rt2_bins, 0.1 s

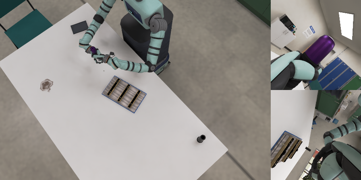R 544 93 166, 49 81 -33, -85 52 0, 0, tips 15 34 90, 16 44 91, 5 37 58. L 543 66 397, -23 -95 20, -97 23 -3, 0, tips 30 -53 87, 16 -28 65, 4 -26 63. Base. Camera 829 980 1909, -19 -29 -94, -76 64 -5

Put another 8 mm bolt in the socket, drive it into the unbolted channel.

0 128 128 128 128 128 128 253 128 128 128 128 128 128 128 128 128 128 128 128 128 128 128 255 128 128 128 128 128 128 128 128 128 128 128 128
